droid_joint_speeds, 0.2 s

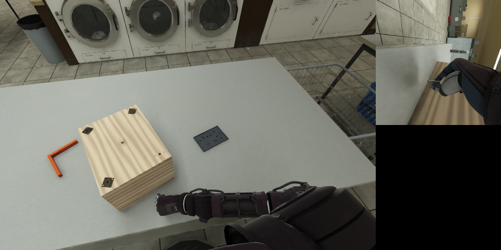R joints 2 41 -61 106 -5 -14 -28, 336 -32 50, 73 10 -68, -9 100 5, 0, tips 13 34 103, 14 45 104, 6 38 53, -9 36 47, -18 35 43. Torso joints 781. Base. Head -26 51. Camera 118 -35 736, 56 -27 -78, -44 -90 0

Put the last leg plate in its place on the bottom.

[-0.09, 0.02, 0.10, 0.31, 0.10, -0.20, 0.14, 1.00, 0.000, 0.000, 0.000, 0.000, 0.000, 0.000, 0.000, 0.000, 0.000, 0.000, 0.000, 0.000, 0.000, 0.000, 0.000, 0.000, 0.000, 0.000, 0.00, 0.00, 0.00]
